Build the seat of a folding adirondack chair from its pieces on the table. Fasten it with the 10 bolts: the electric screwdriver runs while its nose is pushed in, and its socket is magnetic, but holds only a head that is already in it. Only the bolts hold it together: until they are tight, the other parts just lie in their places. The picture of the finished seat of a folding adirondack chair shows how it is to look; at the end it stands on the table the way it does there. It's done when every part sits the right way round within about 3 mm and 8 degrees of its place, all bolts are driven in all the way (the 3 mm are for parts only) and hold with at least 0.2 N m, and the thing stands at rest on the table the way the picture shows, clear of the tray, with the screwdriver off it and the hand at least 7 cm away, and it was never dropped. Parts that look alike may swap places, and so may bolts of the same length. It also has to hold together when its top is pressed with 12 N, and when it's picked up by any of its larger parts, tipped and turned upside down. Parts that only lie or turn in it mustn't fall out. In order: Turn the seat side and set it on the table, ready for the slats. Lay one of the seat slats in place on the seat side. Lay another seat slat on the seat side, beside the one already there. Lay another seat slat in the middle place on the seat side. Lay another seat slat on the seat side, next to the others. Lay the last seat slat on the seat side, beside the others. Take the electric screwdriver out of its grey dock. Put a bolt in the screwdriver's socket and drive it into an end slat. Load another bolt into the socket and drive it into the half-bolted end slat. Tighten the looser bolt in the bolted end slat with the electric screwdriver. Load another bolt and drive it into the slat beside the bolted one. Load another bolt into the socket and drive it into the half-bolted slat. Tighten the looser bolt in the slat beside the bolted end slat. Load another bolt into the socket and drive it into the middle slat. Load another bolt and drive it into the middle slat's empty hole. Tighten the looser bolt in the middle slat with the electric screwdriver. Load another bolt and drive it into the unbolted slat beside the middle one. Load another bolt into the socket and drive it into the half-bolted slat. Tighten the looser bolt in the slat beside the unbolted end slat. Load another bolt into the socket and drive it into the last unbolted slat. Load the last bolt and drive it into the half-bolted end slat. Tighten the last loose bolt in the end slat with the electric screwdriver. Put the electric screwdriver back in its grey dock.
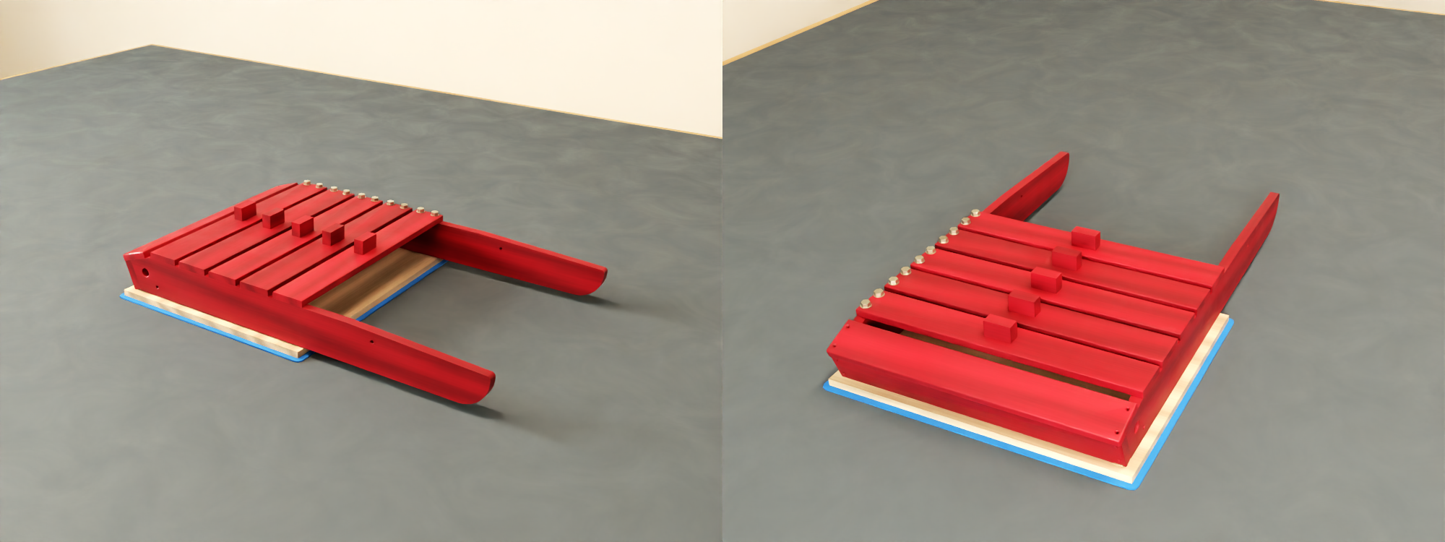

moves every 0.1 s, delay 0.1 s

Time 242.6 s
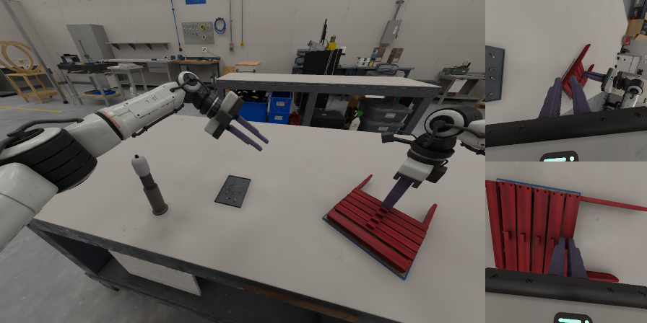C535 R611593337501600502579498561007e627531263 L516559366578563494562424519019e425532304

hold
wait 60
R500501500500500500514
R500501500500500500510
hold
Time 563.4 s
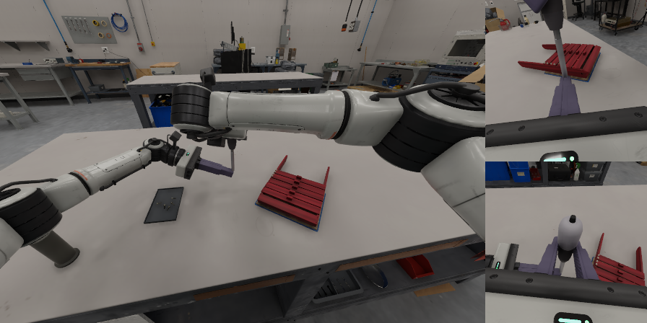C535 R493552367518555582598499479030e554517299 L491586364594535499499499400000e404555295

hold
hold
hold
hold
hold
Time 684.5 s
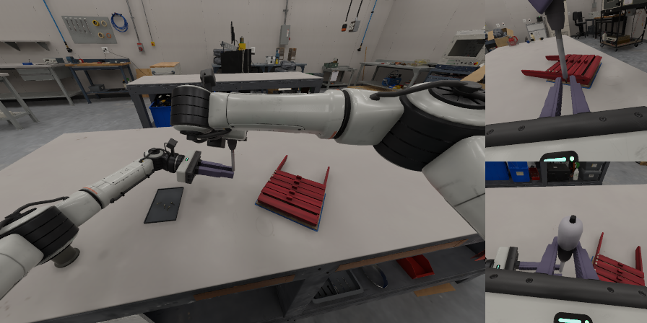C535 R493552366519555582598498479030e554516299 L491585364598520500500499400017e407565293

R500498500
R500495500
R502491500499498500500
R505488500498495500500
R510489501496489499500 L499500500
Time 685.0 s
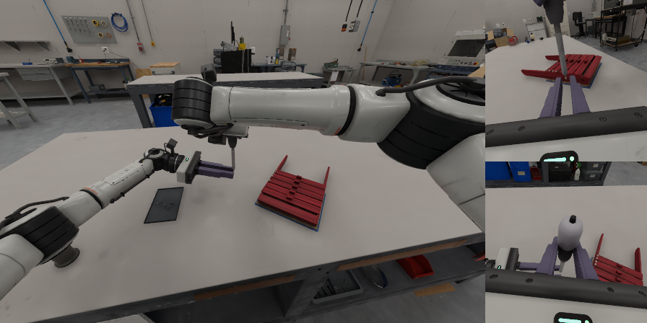C535 R494550366517556581598498481030e555515299 L491586364598520500500499400017e408566293

R517492503494481499500 L498500500
R522497504492473499500 L497497498502500501500
R524502503491468499500 L497493495505500503500
R522505502493465499500 L501492492512500506500
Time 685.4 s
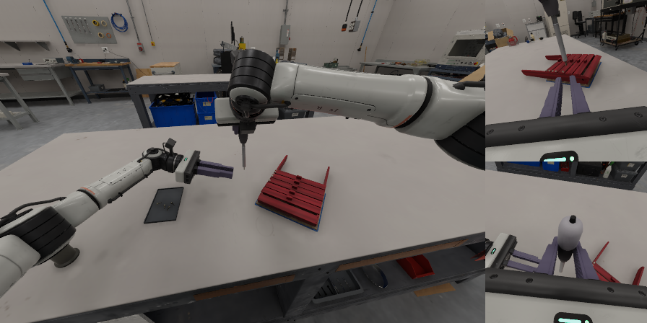C535 R502547368491564577599496514030e574515297 L490585364598521500500501400017e406565293

R521505501495464500500 L511493489520500510500
R521505501498465502500 L518495488525500513500
R520504501500466503500 L521497489527501515500
R519506500501467503500 L522499491528503516504
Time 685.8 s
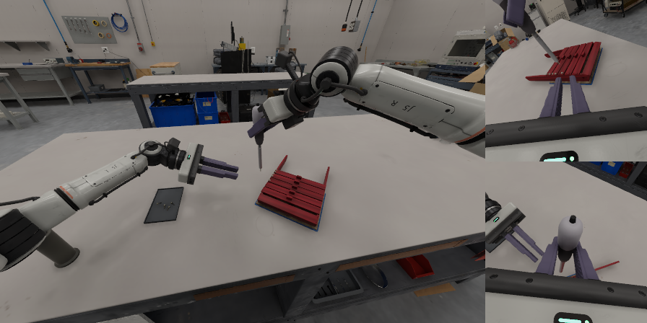C535 R513550371454567557578499563030e598525291 L496582359593536509497532405017e397562289

R519508500503467505500 L522499492528505517500
R519511499505468506500 L521500492528506518500
R516514499505472507500 L521500492529508518500e504475509
R510516498505477506500 L521499492529510519505
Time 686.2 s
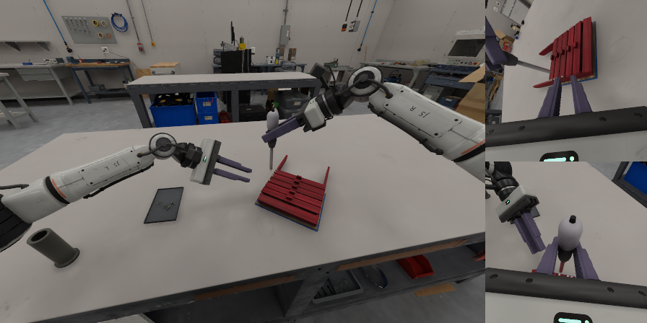C535 R521554372426560531539501592030e603537289 L506582355582553522477566429021e395554290

R506516498504486504500 L520499493528511520500
R502513499502494501500 L520499493528511520500
R501507499501498500500 L521499493527512520500
R500503499 L521499493527513520500
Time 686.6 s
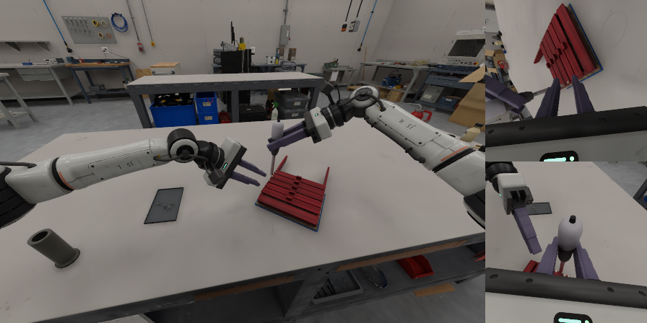C535 R524561372419555519522498598030e600544290 L516583351569563535445577468026e401544295

L522499494527513520500
L523499494526513520506
L524500495526514521500
L525501496526514522500
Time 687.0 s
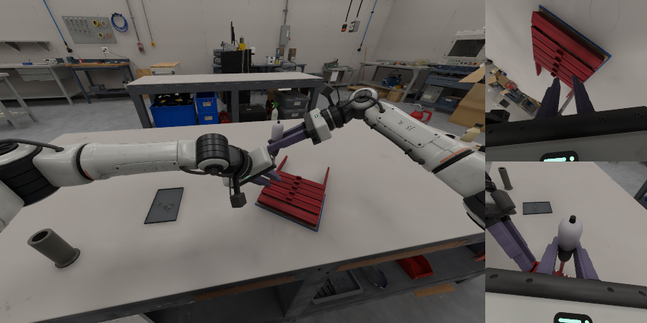C535 R524562372419555519521498598030e600545290 L526583348557566548421560511026e412536301

L527503497525513522500
R500499500 L527506500523512522500
L525511505520511520500
L521514508516508516500
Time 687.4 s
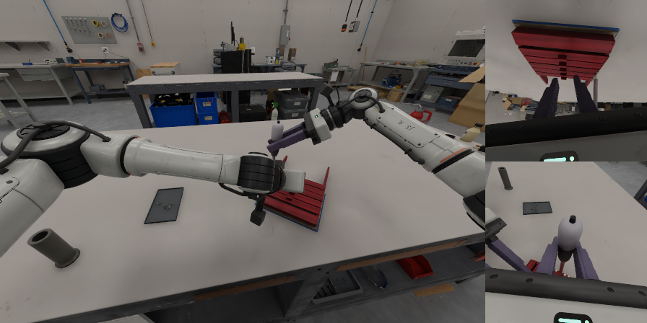C535 R523562372419555519521498598030e600545290 L537586348546563562413521544032e431530305

L514514509510505510500
L508512508504503505500
L504508505501501502500
L502504503
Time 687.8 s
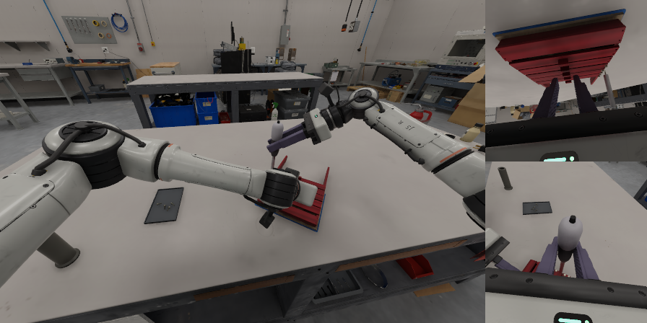C535 R523562372419555519521498598030e600545290 L543592352542561567414502552032e443530305

hold
hold
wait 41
L501501501
R500500500 L502503505500499500500
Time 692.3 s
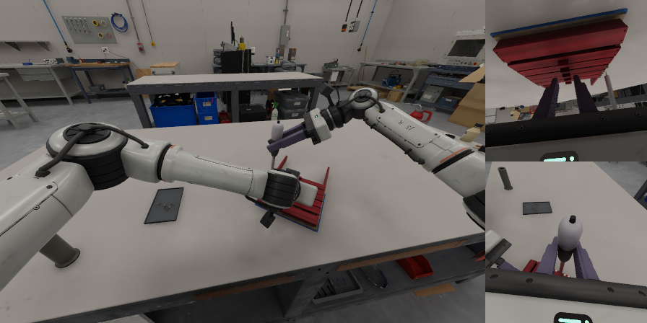C535 R524562372419555519521498598030e600545290 L543593352542561567414502551032e443531305

L504505508
R500501500 L504506508500499500500
R500501499 L503505507
R500501499 L503505506
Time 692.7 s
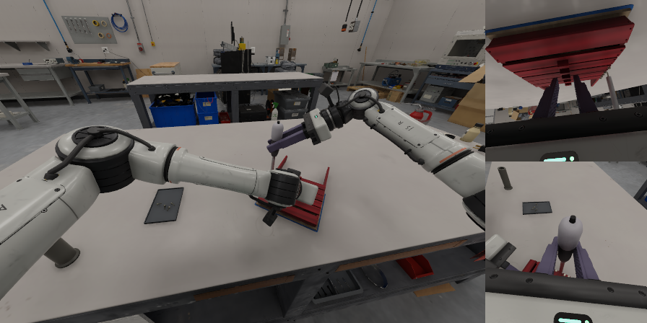C535 R523562372419555519521498598030e600545290 L544595355541561568414502550032e446532305

L503504504500500500468
R501502500 L502502502
R500503500
R500503500
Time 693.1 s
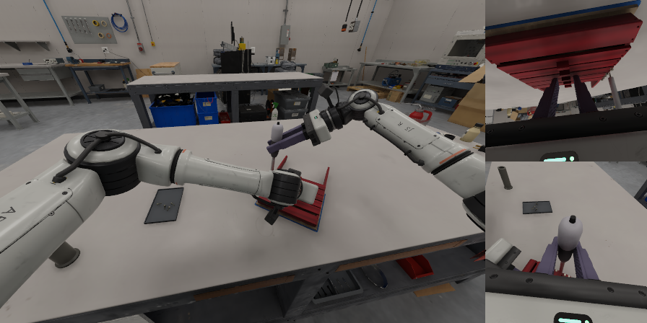C535 R523563372419555519521498598030e600545290 L546596357541561568413502550032e447533305

hold
R499501499
hold
R501499498
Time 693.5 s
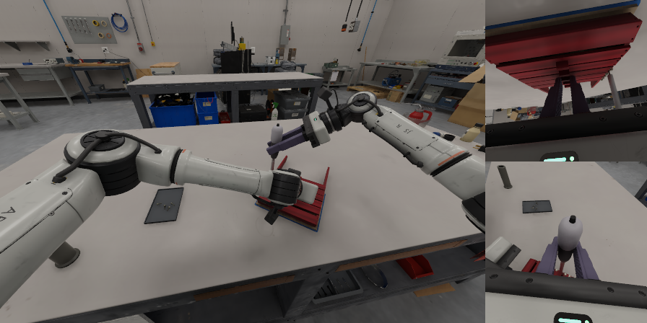C535 R523564372419555519521498598030e600546290 L545596357541561568413502550017e447533305

R502498498
R502499500
R502499501
R501499502
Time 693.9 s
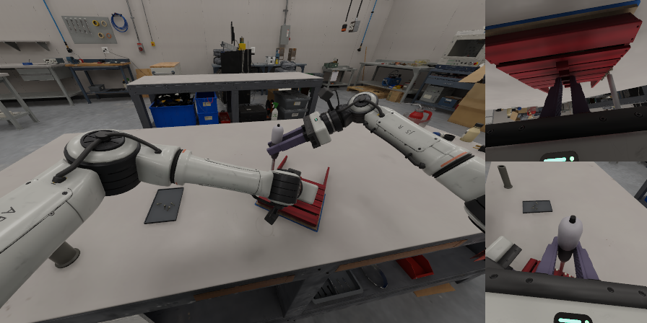C535 R524564371419555519521498598030e601546290 L545596357541561568413502550017e447533305

R500499503
R499500502500500499500
R498500499
R498499497
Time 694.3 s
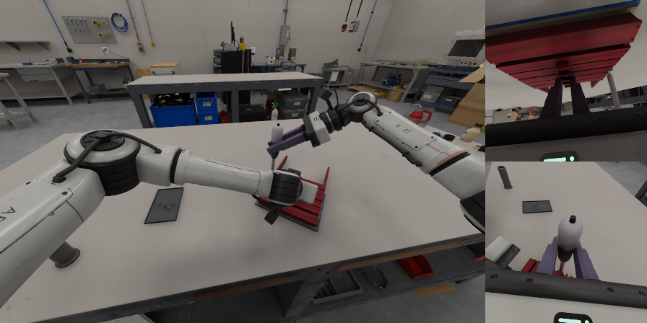C535 R524564372419555518521499598030e600546290 L545596357541561568414502550017e447533305

R500499496
R502499497
R503500499
R503500501
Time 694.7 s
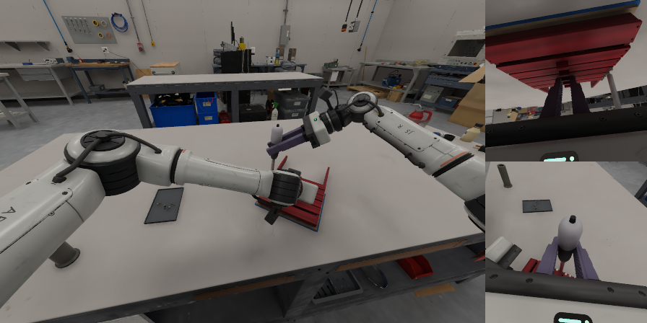C535 R523564371419555519521497598030e601546290 L545596357541561568413502550017e447533305

R503500503
R501499504
R499499503500500499500
R499499500
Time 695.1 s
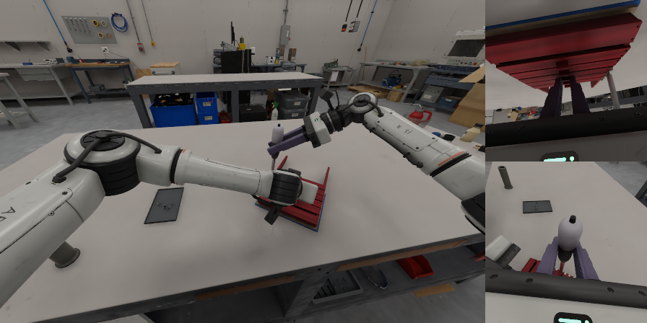C535 R524564372418555518521499598030e600546290 L545596357541561568414502550017e447533305

R500500498
R500500498
hold
hold
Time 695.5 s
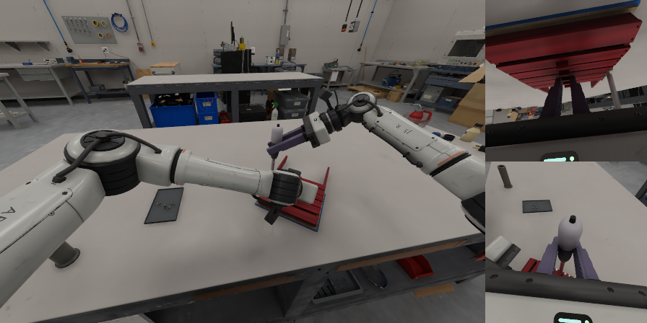C535 R524564372419555519521498598030e600546290 L545596357541561568413502550017e447533305

hold
hold
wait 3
R501500500
R501501500
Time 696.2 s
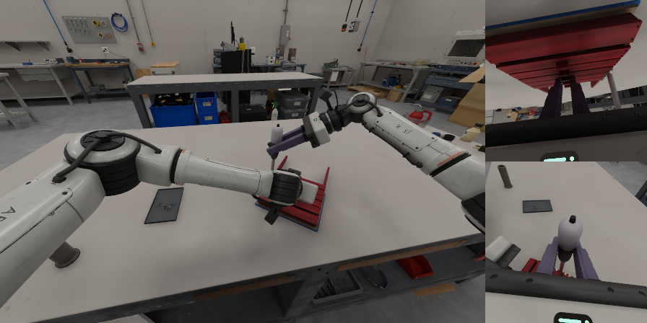C535 R524564372419555519521498598030e600546290 L545596357541561568413502550017e447533305

R501503500
R500503500
R500502500
hold
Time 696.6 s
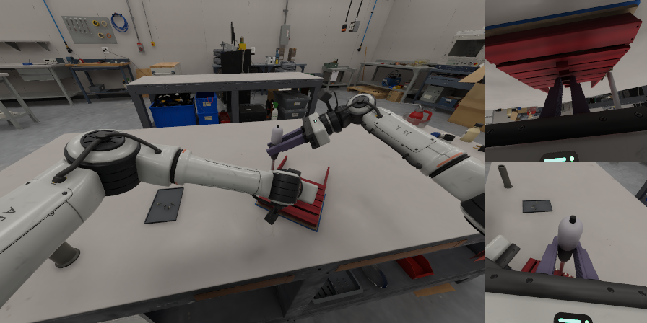C535 R524565372418555519521498598030e600547290 L545596357541561568413502550017e447533305

hold
R501502499
hold
R502502500
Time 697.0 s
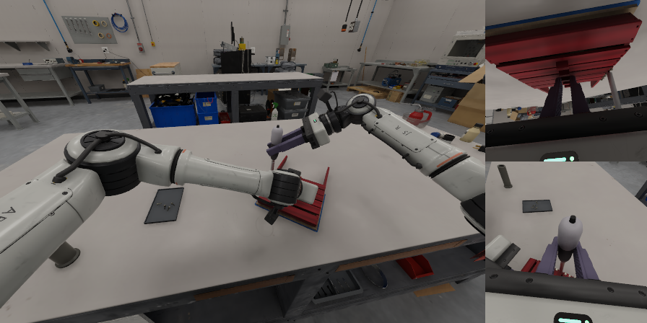C535 R524565372418555519521498598030e600547290 L545596357541561568413502550017e447533305

R501502501
hold
hold
R500502500
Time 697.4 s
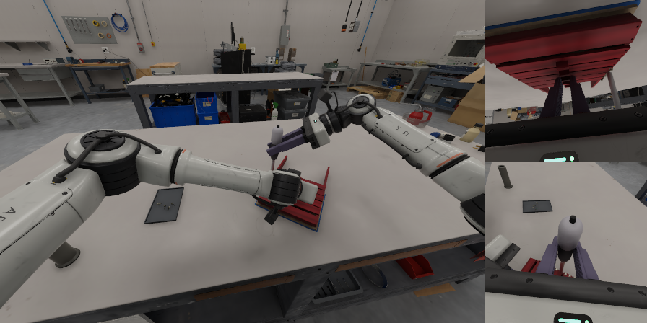C535 R524565372418555519521498598030e600547290 L545596357541561568413502550017e447533305

hold
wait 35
R500505500
R500509500
R500509500
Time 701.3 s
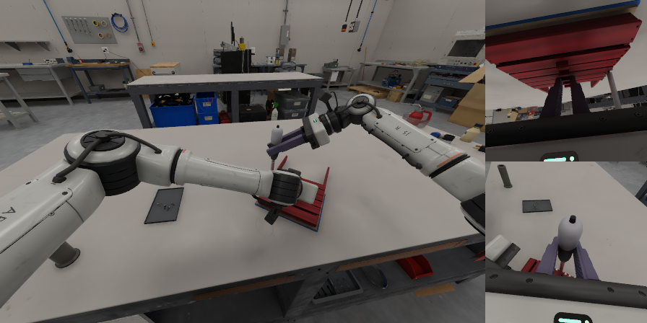C535 R523565372419555519521498598030e600547290 L545596357541561568413502550017e447533305

hold
hold
hold
hold
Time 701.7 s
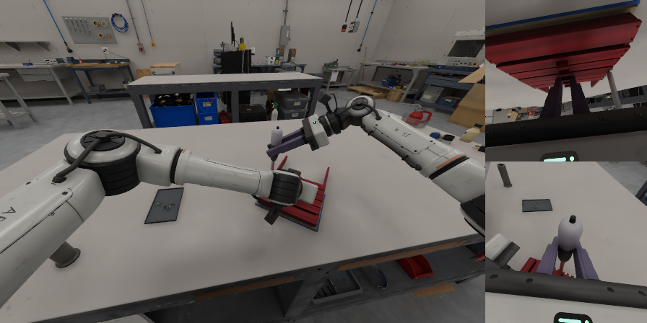C535 R523566372418555519521498598030e600547290 L545596357541561568413502550017e447533305

hold
hold
hold
R500507501
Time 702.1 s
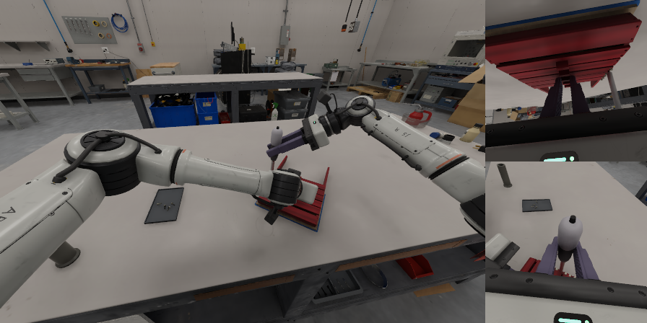C535 R523566372418555519521498598030e600547290 L545596357541561568413502550017e447533305

hold
hold
hold
hold
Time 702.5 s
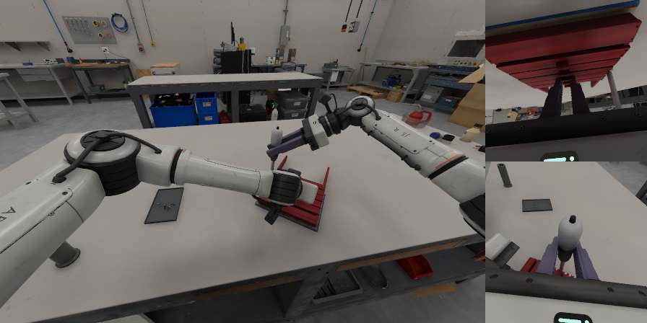C535 R524566372418555519521498598030e600547290 L545596357541561568413502550017e447533305

L501501499
hold
hold
hold
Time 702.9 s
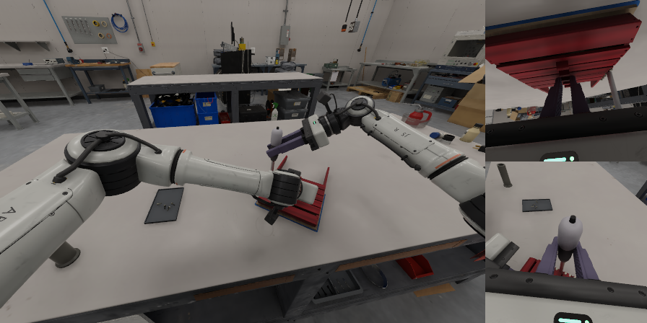C535 R524566372418555519521498598030e600547290 L545596357541561568413502550017e447534305

hold
hold
R500507500 L501500500500500500500
hold
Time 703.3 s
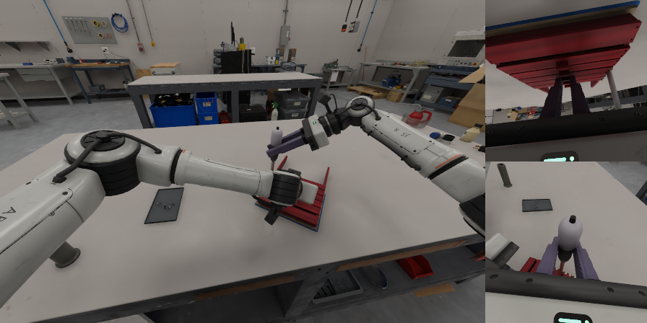C535 R524566372418555519521498598030e600547290 L545596357541561568413502550017e447534305

hold
hold
hold
hold
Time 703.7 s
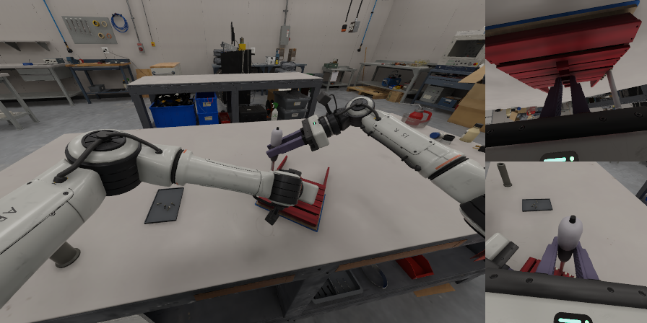C535 R523567372418555519521498598030e600547290 L545596357540561568413502550017e448533305

hold
hold
R501507500
hold
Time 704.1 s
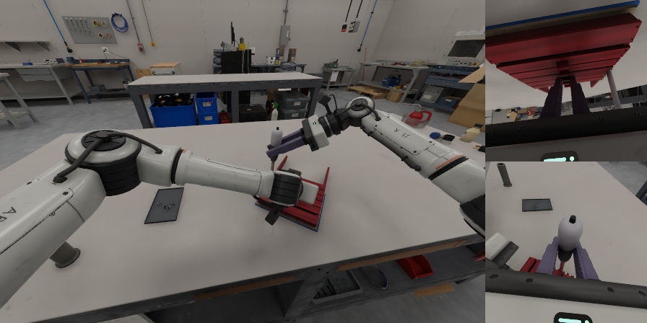C535 R523567372418555519521498598030e600547290 L545596357540561568413502550017e448533305

hold
R500506501
hold
hold
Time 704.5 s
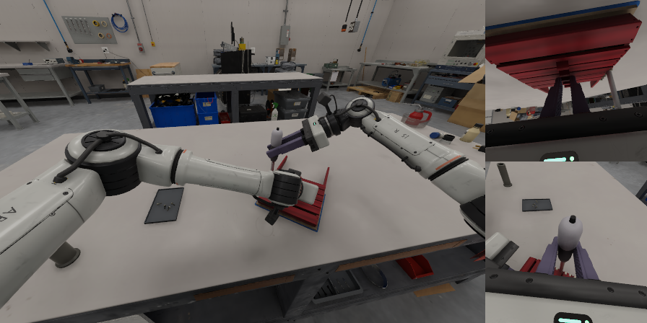C535 R524567372418555519521498598030e600548290 L545596357540561568413502550017e448533305

hold
R500507500
hold
hold
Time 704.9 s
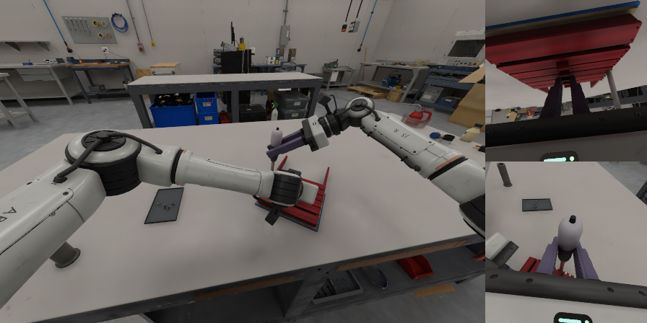C535 R523567372418555519521498598030e600548290 L545596357540561568413502549017e448534305

hold
hold
hold
hold
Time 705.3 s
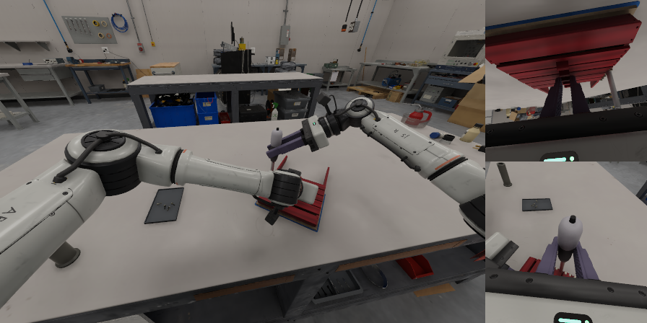C535 R523567372418555519521498598030e600548290 L545596357540561568413502550017e448533305

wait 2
R500504501
R500502501 L501500500
R500501500
R500501500
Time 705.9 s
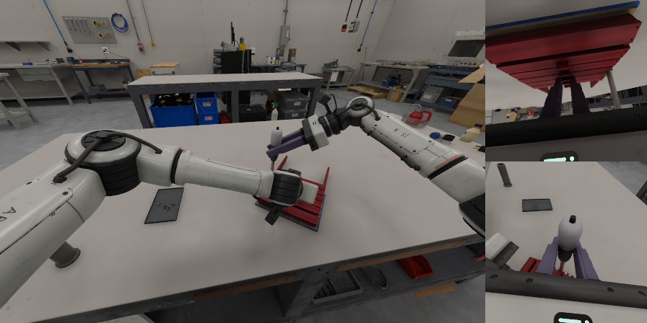C535 R523566372419555519521498598030e600547290 L545596357540561568413502550017e448533305

hold
hold
hold
hold
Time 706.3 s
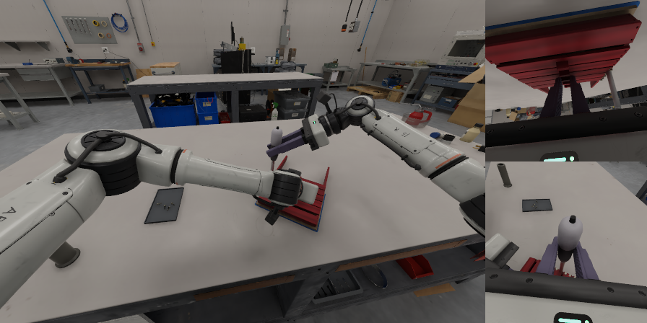C535 R523566372419555519521498598030e600547290 L545596357540561568413502550017e448533305

hold
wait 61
L500500500500500500515
L500500500500500500513
hold
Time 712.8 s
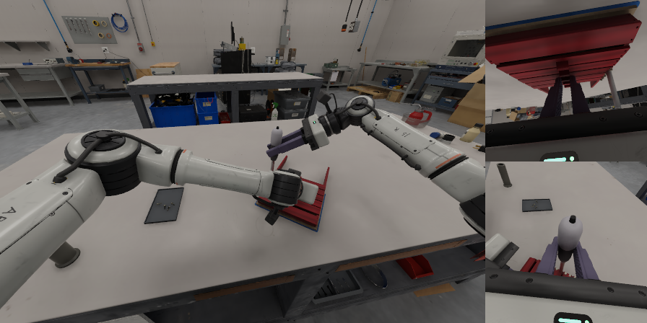C535 R523566372419555519521498598030e600547290 L545596357540561568413502550017e448533305

hold
hold
hold
R502503500500500501500 L498498500
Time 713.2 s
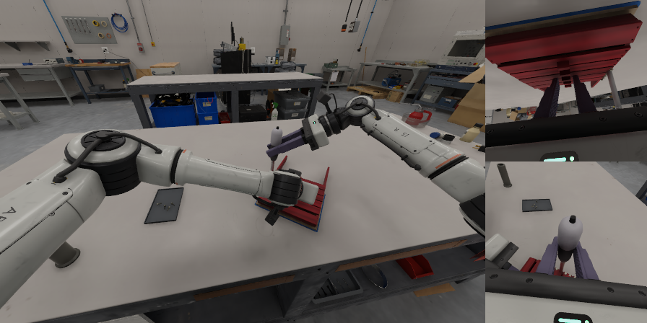C535 R523566372419555519521498598030e600547290 L545596357540561568413502550030e447533305

R505502500500500504500 L496493498500500499500
R509501500500500508500 L489487495497497497500
R514501500500500512500 L480483493493492493500
R517502501500500516500 L471484492488487489500
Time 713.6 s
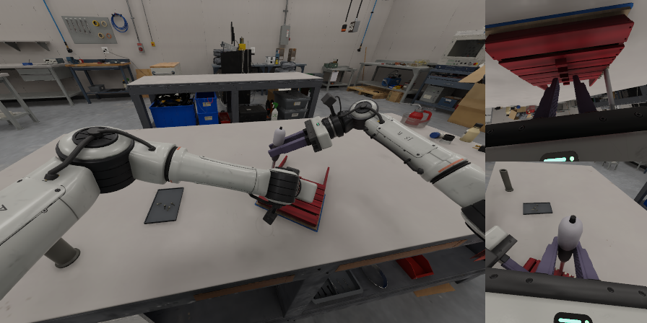C535 R526566372415549519521499598030e602550289 L543593356541562568412505548030e444532306

R519504501499500517500 L466490492483482485500
R518504500500500517500 L464496493481478483500
R517505500500500515500 L464501494480476483500
R513504500500500511500 L465502495480475484495
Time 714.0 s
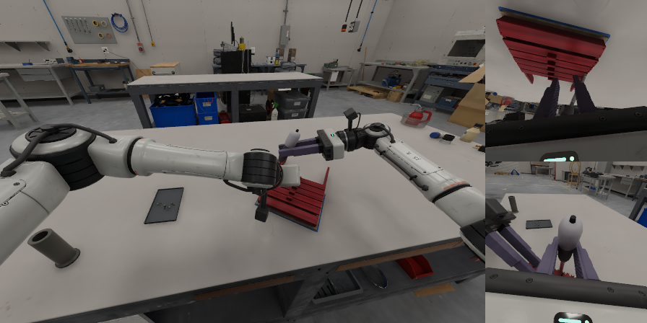C535 R534567372405525519521505598030e603559285 L529587352537568563408532520030e430532305

R508502501500500506500 L465503495481474484500
R503497500 L467502496481473485500e476505495
R498491500500500496500e505492500 L468503496481473485505
R492487498500500491500 L469503496483472486490e480506494
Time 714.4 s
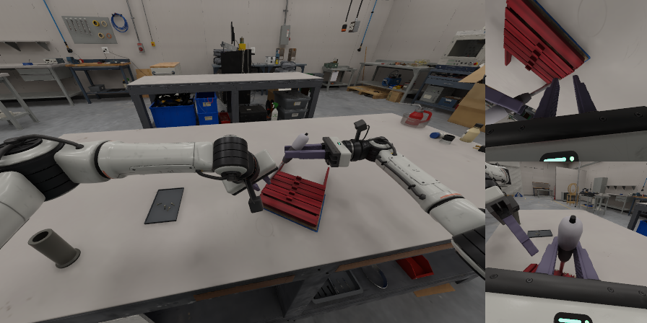C535 R538569372403513519520508598030e602563284 L515589349532577555420553472026e419536303

R485489497499500487500 L469504495483472488494
R480490497500500484500 L469501495484471488500
R478498496500500482500 L469504495484470489500
R478501497500500483500 L469503496484470489500
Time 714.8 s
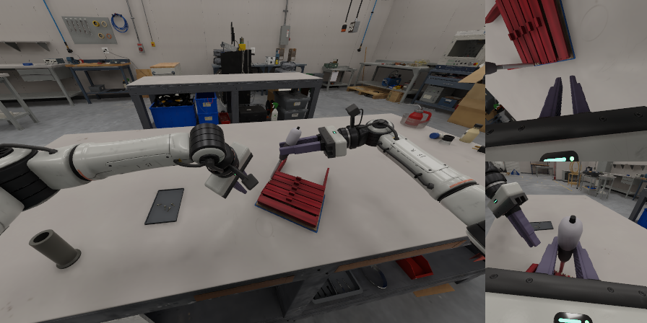C535 R532564371407532519521504598030e604555285 L501589348526584547454554429016e409539300

R480503497500500485500 L470502495485470490500
R485503497500500488500 L470503495485469491500
R492502498500500493500 L470503495485468492500
R496500499500500497500 L470502496486468493492
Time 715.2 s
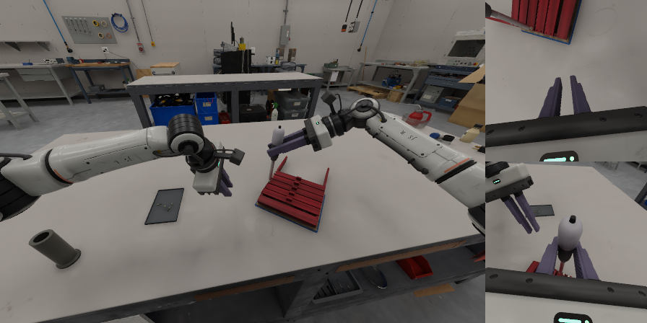C535 R523565369417553518521499598030e602548288 L488590346521591537501537407019e403541296

L470502495487468494500
R500499500 L469502495487467495500
L468502495487467496500
L468503495488467497500
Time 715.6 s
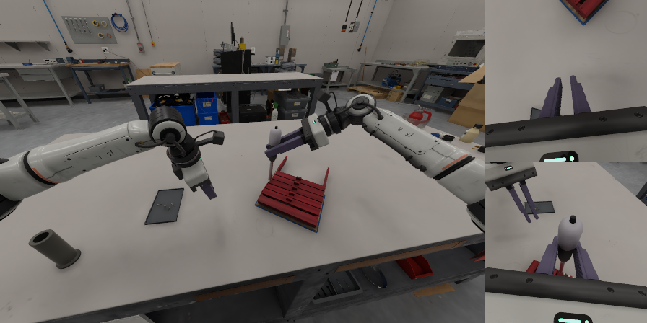C535 R522565369419555519521499598030e602547289 L474591345515595526550516415019e397542293

L468503495489466498500e489496493
L467503495489466499500
L466504495490466500500
L465506495491466501500
